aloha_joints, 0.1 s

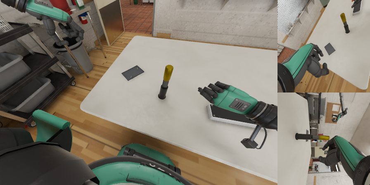R joints -5 30 9 129 95 -56 -111, 448 -141 165, 80 40 -45, -26 90 35, 14, tips 15 26 124, 15 68 125, 6 43 72, -10 41 65, -21 39 59. L joints 114 99 -80 108 -66 82 153, 405 410 316, 0 0 -100, -76 65 0, 16, tips 17 -25 106, 17 -68 108, 6 -43 74, -10 -41 66, -21 -40 59. Torso joints 214. Base. Head 20 46. Camera 143 27 493, 53 24 -81, 34 -94 -5
[1.997, 1.728, -1.390, 1.891, -1.158, 1.430, 2.673, 0.16, 0.017, -0.025, 0.106, 0.017, -0.068, 0.108, 0.006, -0.043, 0.074, -0.010, -0.041, 0.066, -0.021, -0.040, 0.059, -0.090, 0.525, 0.157, 2.256, 1.664, -0.981, -1.933, 0.15, 0.015, 0.026, 0.124, 0.015, 0.068, 0.125, 0.006, 0.043, 0.072, -0.010, 0.041, 0.065, -0.021, 0.039, 0.059, 0.214, 0.000, 0.000, 0.000, 0.347, 0.803]

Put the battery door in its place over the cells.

[1.997, 1.728, -1.389, 1.891, -1.158, 1.430, 2.673, 0.16, 0.017, -0.025, 0.106, 0.017, -0.068, 0.108, 0.006, -0.043, 0.074, -0.010, -0.041, 0.066, -0.021, -0.040, 0.060, -0.139, 0.539, 0.208, 2.283, 1.585, -0.925, -1.749, 0.23, 0.015, 0.022, 0.124, 0.015, 0.071, 0.125, 0.006, 0.043, 0.074, -0.010, 0.040, 0.066, -0.021, 0.039, 0.060, 0.214, 0.000, 0.000, 0.000, 0.347, 0.803]
